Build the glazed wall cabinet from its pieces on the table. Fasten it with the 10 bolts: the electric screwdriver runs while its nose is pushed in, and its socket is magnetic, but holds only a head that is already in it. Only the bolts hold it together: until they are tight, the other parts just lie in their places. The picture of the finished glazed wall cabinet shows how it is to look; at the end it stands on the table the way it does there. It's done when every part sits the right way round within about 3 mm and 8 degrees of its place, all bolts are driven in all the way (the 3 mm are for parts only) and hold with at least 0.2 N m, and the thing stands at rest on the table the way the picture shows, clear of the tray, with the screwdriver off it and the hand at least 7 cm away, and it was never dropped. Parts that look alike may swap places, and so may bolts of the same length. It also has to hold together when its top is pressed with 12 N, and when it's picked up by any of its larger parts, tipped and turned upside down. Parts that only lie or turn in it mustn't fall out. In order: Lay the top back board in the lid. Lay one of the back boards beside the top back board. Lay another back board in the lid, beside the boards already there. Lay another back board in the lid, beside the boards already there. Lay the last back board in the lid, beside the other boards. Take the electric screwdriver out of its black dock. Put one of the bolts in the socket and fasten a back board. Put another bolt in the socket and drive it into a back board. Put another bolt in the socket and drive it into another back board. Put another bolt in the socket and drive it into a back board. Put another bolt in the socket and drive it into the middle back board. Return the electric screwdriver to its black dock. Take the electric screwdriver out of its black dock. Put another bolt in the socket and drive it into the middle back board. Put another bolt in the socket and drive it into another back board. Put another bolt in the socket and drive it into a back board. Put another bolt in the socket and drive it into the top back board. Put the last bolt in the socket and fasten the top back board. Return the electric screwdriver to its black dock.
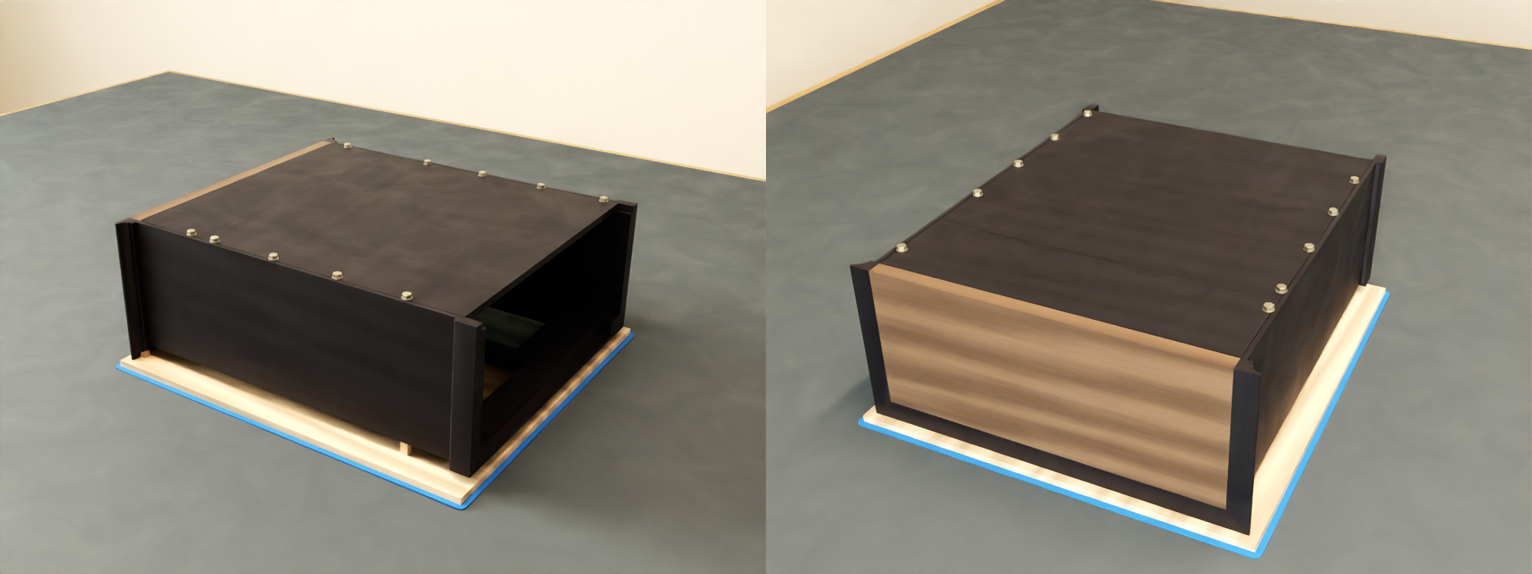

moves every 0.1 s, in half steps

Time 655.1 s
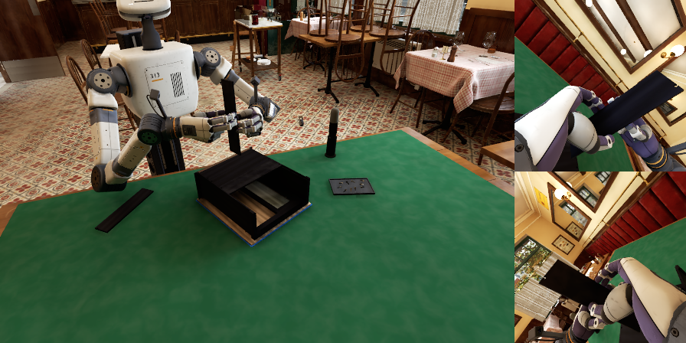C533 R473586461577500564564500423046t515518624i523579625m506580625r490542560l478541555e364644470 L478596465424500435435507576048t516486625i523423625m506423626r490459557l479459552e507634589

Ri500511500m500510500 Ll500499499
Rt500495500i500503500m500503500r500500502l500499502 Lr500499499
Rr500500502 Lr499499499
Rr500500502
Rr500500502 Lr499499499
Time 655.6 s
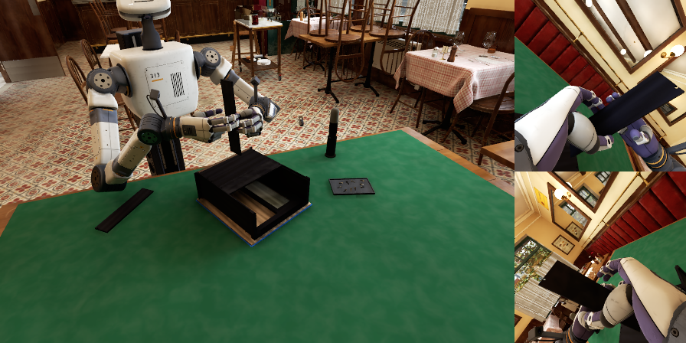C533 R473586461577500564564500423070t515504624i524589625m506589625r490541564l479539559e364644470 L478596465424500435435507576048t515486625i523423625m506423626r490458556l478458551e507634589

hold
Rr500499501 Lr500499500
Rr500499501
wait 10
Li500511498
hold
hold
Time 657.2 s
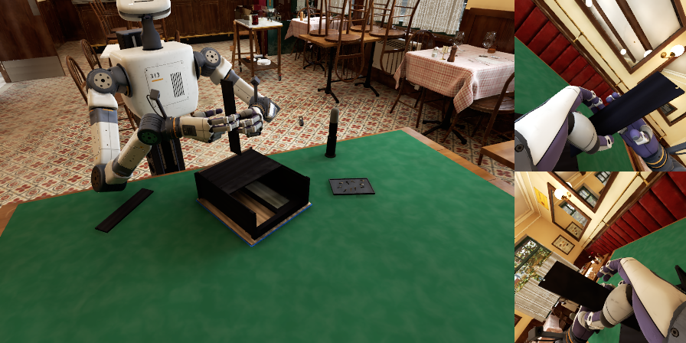C533 R473586461577500564564500423070t515505624i524589625m506589625r490540566l479539559e364644470 L478596465424500435435507576048t515486625i524423625m506423626r490457556l478458551e507634589

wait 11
Lt502477495
hold
hold
hold
hold
hold
R498500499 L499500502
R486500490 L513500512501500498500
